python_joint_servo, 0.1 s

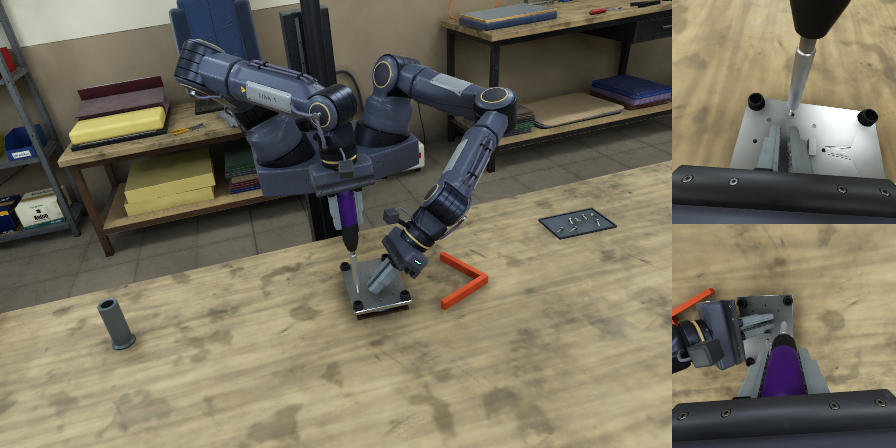R joints 6 57 43 71 -55 79 42, 573 -87 209, 1 1 -100, 0 -100 -1, 32. L joints 23 89 56 67 -46 45 -68, 581 -49 44, 0 -72 -69, -100 0 0, 8. Torso joints 537. Base. Camera 1398 -246 688, -85 14 -50, 23 97 -12
right.servo_j([0.113, 0.990, 0.742, 1.234, -0.952, 1.371, 0.739])
right.gripper.move(0.032)
left.servo_j([0.401, 1.547, 0.979, 1.178, -0.803, 0.793, -1.180])
left.gripper.move(0.008)
torso.move(0.537)
base.move(0.000, 0.000, 0.000)

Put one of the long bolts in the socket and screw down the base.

right.servo_j([0.117, 0.987, 0.741, 1.245, -0.952, 1.364, 0.742])
right.gripper.move(0.000)
left.servo_j([0.401, 1.548, 0.978, 1.177, -0.804, 0.793, -1.180])
left.gripper.move(0.009)
